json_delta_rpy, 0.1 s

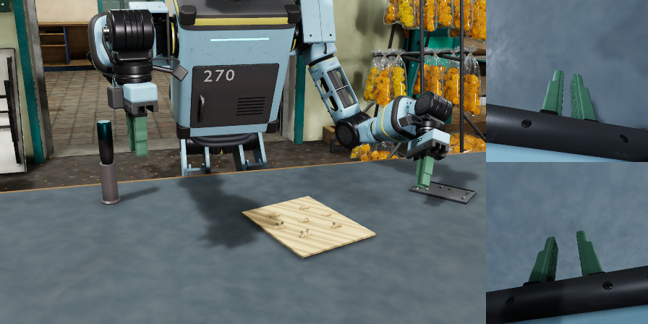R 681 -321 238, 1 0 -100, 96 27 1, 26. L 578 358 66, 53 -39 -75, -83 -7 -55, 11. Base. Camera 1589 -350 513, -92 23 -32, 24 97 0

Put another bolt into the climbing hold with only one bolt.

{"left": {"position": {"x": -4.6, "y": 21.7, "z": -1.9}, "rotation": {"roll": -5.3, "pitch": 1.7, "yaw": 3.4}}}
